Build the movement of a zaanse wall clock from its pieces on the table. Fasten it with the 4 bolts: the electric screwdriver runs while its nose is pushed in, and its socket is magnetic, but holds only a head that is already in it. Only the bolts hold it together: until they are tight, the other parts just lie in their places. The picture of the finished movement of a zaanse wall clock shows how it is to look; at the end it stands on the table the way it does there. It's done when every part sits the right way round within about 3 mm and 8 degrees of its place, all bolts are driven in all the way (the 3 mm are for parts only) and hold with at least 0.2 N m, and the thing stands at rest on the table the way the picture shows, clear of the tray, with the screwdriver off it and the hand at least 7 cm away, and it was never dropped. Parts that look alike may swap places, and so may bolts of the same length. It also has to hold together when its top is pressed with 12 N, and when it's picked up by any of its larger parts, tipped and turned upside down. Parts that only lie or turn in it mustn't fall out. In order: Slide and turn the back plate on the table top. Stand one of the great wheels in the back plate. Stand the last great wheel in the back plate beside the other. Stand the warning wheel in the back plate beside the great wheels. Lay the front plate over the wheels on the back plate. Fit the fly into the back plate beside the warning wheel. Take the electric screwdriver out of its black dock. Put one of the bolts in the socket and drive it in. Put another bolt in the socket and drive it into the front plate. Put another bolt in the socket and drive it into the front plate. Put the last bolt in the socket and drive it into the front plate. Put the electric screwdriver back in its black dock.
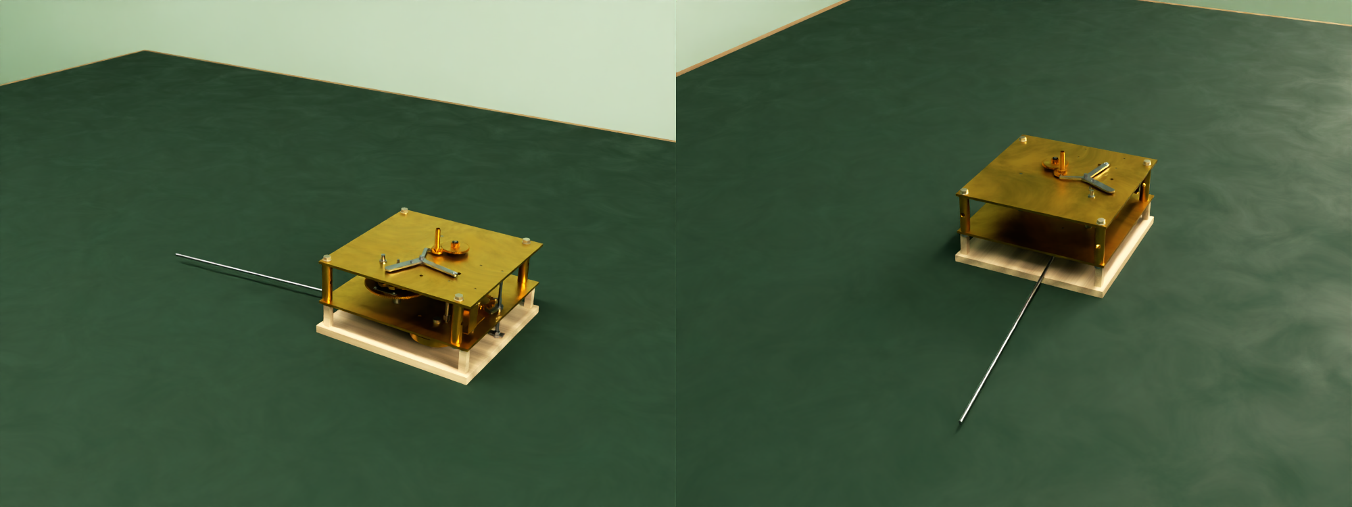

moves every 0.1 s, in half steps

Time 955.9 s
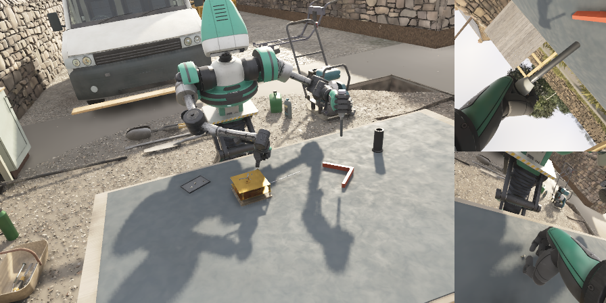C528 R507692567486599505515497599003t518534606i518560607m506544574r490540566l479539559e445637582 L611631550582501443557494582000t535434601i520462568m505463568r491468564l478469561e601647678

hold
R500498502501500502500
Li501494488
R500498500500500500500 Lt499495498
R500500500
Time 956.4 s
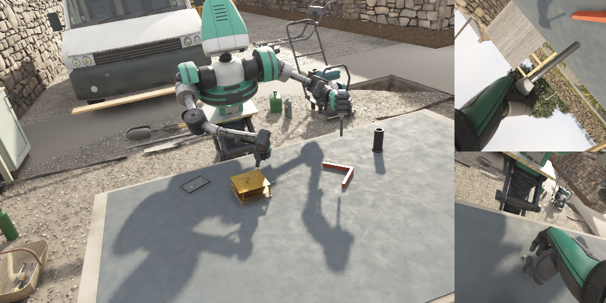C528 R508692567485599506515496599003t518534606i518560607m506544574r490540566l479539559e446637582 L611631550582501443557494582000t535435602i520462568m505463568r491468564l478469561e601647678

Lm501494489
hold
hold
hold
hold
Lt498494496
Li501494488
Lm500494488
hold
Lt499494496
hold
hold
hold
Lm499494489
hold
hold
hold
hold
hold
Li502494488
Lm500494488
hold
hold
hold
Lt498493495i501494488
hold
hold
hold
Lm501494489
Lt499494496
hold
hold
hold
hold
Lm500494488
Lt498494497
Li500494488
hold
hold
Lm499494489
Li501494488
Lr499491490
Ll499490486
hold
hold
hold
Lm500494488
Lt499494495
hold
hold
hold
hold
Lt499494497i502494488m501494489
hold
hold
hold
hold
Li501494488l500490486
hold
Lm500494489
hold
hold
hold
Lm499494489
hold
hold
hold
Li500494488
hold
hold
hold
Li501494488
Lm500494488
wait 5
Lt498494496m501494489
hold
hold
Ll499490486
hold
hold
Li502494488l500490486
Lm500494488
hold
hold
Li501494488l499490486
Lr500491489
Lt499494496
Lm499494489
hold
hold
hold
hold
Lr499491490
hold
hold
Lm500494489
hold
Ll500490486
hold
hold
hold
Lr498490490
hold
Li500494488
hold
Lm501494488
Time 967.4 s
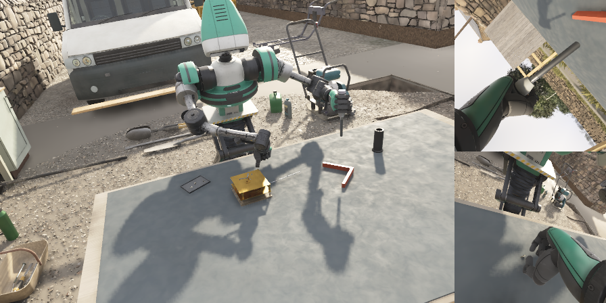C528 R508692567485599506515497599003t518534606i518560607m506544574r490540566l479539559e445637582 L611631550582501443557494582000t535435602i520462568m506463568r491468564l478469561e601647678

Li501494488
hold
Lt498495497r499490490
hold
hold
Lm500494489
hold
hold
hold
Lr500490490
hold
Lt499495496l499490487
hold
Ll500490487
Lt499495497m499494488
Lr499491490
hold
Li502494488
hold
hold
Li501494488l499490486
Lm500494489
Lr498491490
hold
hold
hold
hold
hold
Lr499490490
hold
Lm501494488
hold
hold
hold
Lr500490490
hold
Lt499494497m500494489
hold
hold
Li500494488r499491490
hold
hold
Li501494488m499494489
hold
hold
Lt498494496r498491490
hold
Ll500490487
hold
hold
Lm500494488
Lr499491490
hold
hold
hold
Lm501494489r500491490
hold
hold
Ll500491487
hold
hold
hold
Lm500494488
hold
Li502494488
Lr499491490
hold
Li501494488
Lm499494489
Lt499494495
hold
Lt499494496
hold
hold
hold
hold
Lm500494488
hold
Lr498491490
Ll499491487
hold
hold
hold
Lt498495497m501494489r499491490
hold
Ll500491487
hold
hold
hold
Li500494488m500494489r500491490
hold
hold
Li501494488
hold
Lm499494488
hold
hold
Lr499491490
hold
Ll501490487
hold
Lm500494489
Lt499494497l500491487
Ll499489486
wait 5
Lm501494488l499489486
hold
Li502494488
Lt499494495r498491490
hold
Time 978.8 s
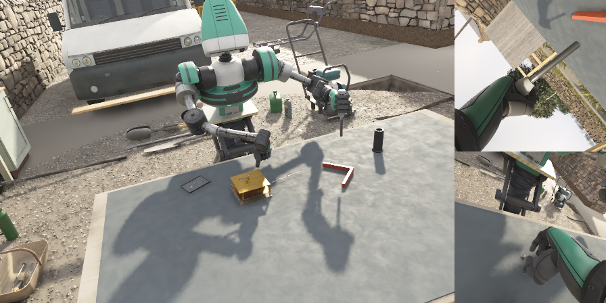C528 R508692567485599506515497599003t518534606i518560607m506544574r490540566l479539559e445637582 L611631550582501443557494582000t535434601i520462568m506463568r490468564l479469561e601647678

Li501494488
Lm500494489
hold
Lr499491490
hold
hold
hold
Lt499495497
Lm499494489
Ll498489486
Lr500491490
hold
hold
Ll499489486
hold
Lt498495497
Lm500494488
Li500494488
Lr499491490
hold
Lt499494497i501494488l500489486
hold
hold
Ll499489486
Lm501494489
hold
hold
hold
hold
hold
Lm500494489
Lr498491490
hold
hold
hold
hold
hold
Lt498494495m499494488r499491490
hold
Li502494488
hold
Lt499494497r500491490
Li501494488
Lm500494489
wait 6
Lm501494489
hold
hold
Lr499491489
hold
hold
Lm500494488l498489487
hold
hold
hold
Lr498491490l499489486
Lm499494489
hold
hold
hold
Lr499490490
hold
hold
hold
Lm500494488
Ll500489486
Li500494488
Lr500490490
hold
Li501494488
hold
Lm501494489
hold
hold
Lr499491490l499490486
hold
hold
hold
Lm500494489
Lr498491490
hold
Lt499494495
hold
Lm499494488
hold
